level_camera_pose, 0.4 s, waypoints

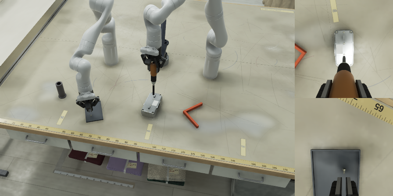R -332 1262 1139, 0 100 0, -98 0 -21, 6. L 23 1045 1222, 0 100 -2, -93 1 36, 36. Camera 1328, -1 72 69, 100 1 0
R417816535500600500402500479006 L506761556500600498407501536036

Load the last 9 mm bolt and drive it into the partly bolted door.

R417816535500600500402500479008 L506761556500600498407501536000
